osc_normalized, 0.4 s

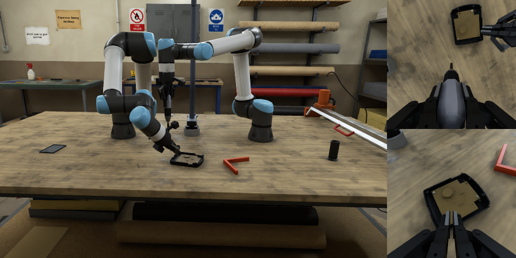R 480 -51 832, -56 43 -70, 66 74 -7, 4. L 311 -108 1023, 0 1 -100, 92 -40 0, 31. Camera 1589 66 1260, -96 -3 -28, -4 100 1

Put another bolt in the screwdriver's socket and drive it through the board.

[-0.124, -0.536, 0.000, 0.299, -0.405, 0.259, 0.83, -0.056, -0.061, 0.019, 0.005, -0.004, -0.135, 0.49]
